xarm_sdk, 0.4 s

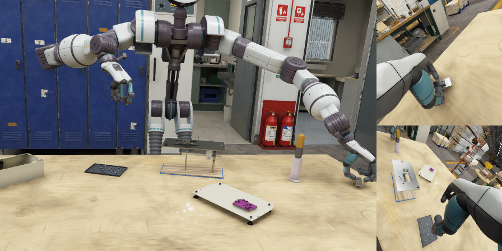R 598 -307 273, 0 0 -100, 87 49 0, 28, tips 24 25 133, 25 91 135, 8 54 93. L 831 663 20, 10 -6 -99, -51 -86 0, 13, tips 24 -34 133, 26 -82 135, 9 -54 93. Base. Camera 1966 -312 532, -95 20 -24, 19 98 6
right.set_servo_cartesian([597.9, -306.7, 273.4, -179.9, -0.1, 119.6])
right.set_gripper_position(197)
right.move_thumb(24.4, 24.8, 133.2)
right.move_index(24.6, 91.5, 134.8)
right.move_middle(8.3, 54.2, 92.6)
left.set_servo_cartesian([831.0, 662.6, 20.4, 180.0, -7.0, -30.7])
left.set_gripper_position(95)
left.move_thumb(24.0, -34.4, 133.2)
left.move_index(25.6, -82.2, 135.5)
left.move_middle(8.6, -54.0, 93.0)
base.move(0.0, 0.0, 0.0)

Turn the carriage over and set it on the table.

right.set_servo_cartesian([597.9, -306.9, 273.7, -179.9, -0.1, 119.6])
right.set_gripper_position(199)
right.move_thumb(24.3, 24.1, 133.5)
right.move_index(24.8, 90.7, 134.8)
right.move_middle(8.4, 54.3, 92.2)
left.set_servo_cartesian([830.9, 662.6, 20.6, 180.0, -7.0, -30.7])
left.set_gripper_position(34)
left.move_thumb(23.9, -39.2, 133.2)
left.move_index(26.3, -73.6, 135.5)
left.move_middle(8.7, -54.1, 93.1)
